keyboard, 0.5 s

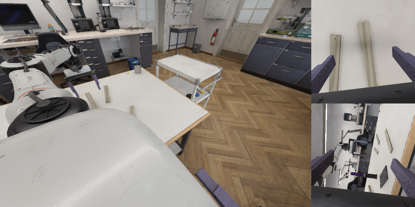R 112 366 70, -57 0 82, 0 100 0, 128. L -465 420 594, 0 100 0, -77 0 -64, 128. Base. Head 55 42. Camera 1305, 0 67 74, 100 0 0

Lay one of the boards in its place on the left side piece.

L> d1 f19 s1 x40
